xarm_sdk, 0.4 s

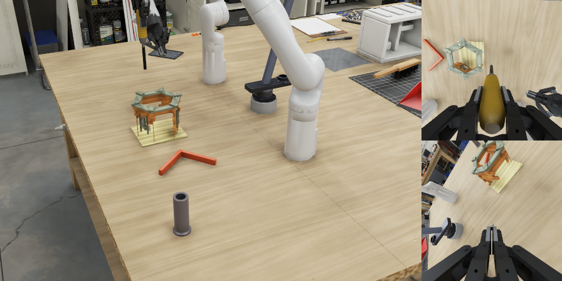R 299 -289 185, 0 79 -61, 63 -48 -61, 2. L 426 -109 372, 0 0 -100, 3 -100 0, 30. Camera 864 1395 827, -36 -78 -51, -91 42 0
right.set_servo_cartesian([299.0, -288.5, 184.9, -135.1, -30.2, 26.5])
right.set_gripper_position(16)
left.set_servo_cartesian([425.8, -108.6, 371.6, 179.7, 0.0, 1.9])
left.set_gripper_position(298)

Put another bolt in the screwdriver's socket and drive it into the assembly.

right.set_servo_cartesian([358.0, -239.5, 170.2, -144.7, -50.6, 47.9])
right.set_gripper_position(0)
left.set_servo_cartesian([425.8, -108.6, 372.3, 179.7, 0.0, 1.9])
left.set_gripper_position(0)
